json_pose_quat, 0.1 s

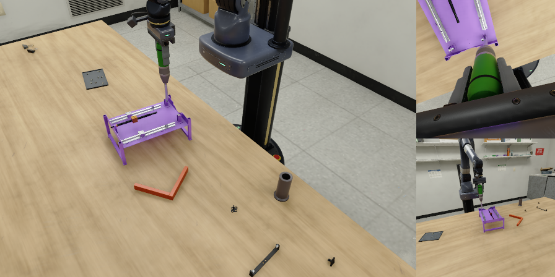R 426 71 274, -1 0 -100, -13 -99 1, 37. Base. Camera 936 974 842, -46 -58 -67, -79 61 1
{"arm": {"position": [0.426, 0.071, 0.274], "rotation": [0.003, 0.998, -0.064, -0.006], "gripper": 0.037}, "base": [0.000, 0.000, 0.000]}

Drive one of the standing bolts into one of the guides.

{"arm": {"position": [0.426, 0.071, 0.277], "rotation": [0.002, 0.998, -0.064, -0.005], "gripper": 0.027}}
